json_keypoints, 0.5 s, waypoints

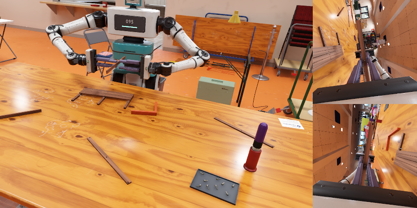R 401 -11 189, 1 100 0, 0 0 -100, 15. L 400 27 190, 0 -100 0, 0 0 100, 26. Base. Camera 1610 417 570, -89 -13 -44, -17 98 7
{"right": {"points": [400.3, -131.1, 189.3, 401.0, -11.1, 206.8, 400.9, -11.1, 171.9]}, "left": {"points": [400.4, 146.9, 189.9, 400.2, 26.9, 212.9, 400.1, 26.9, 166.8]}, "base": [0.0, 0.0, 0.000]}

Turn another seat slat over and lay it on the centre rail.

{"right": {"points": [400.3, -131.1, 189.3, 401.0, -11.1, 199.3, 401.0, -11.1, 179.3]}, "left": {"points": [402.0, 129.5, 189.5, 401.5, 9.5, 212.5, 401.4, 9.5, 166.4]}, "base": [0.0, 0.1, 0.000]}
